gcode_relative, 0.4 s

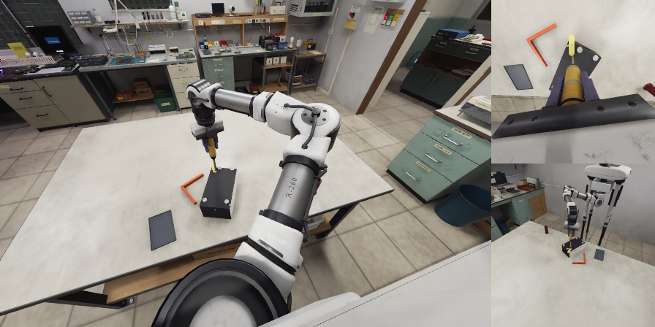R 782 -42 263, 0 0 -100, 28 -96 0, 30. Base. Head -17 47. Camera 247 -24 713, 66 -20 -73, -29 -96 0

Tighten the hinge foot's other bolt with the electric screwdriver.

G91 G1 X7.8 Y2.9 Z-1.4 A0.0 B0.0 C0.0 S0.7
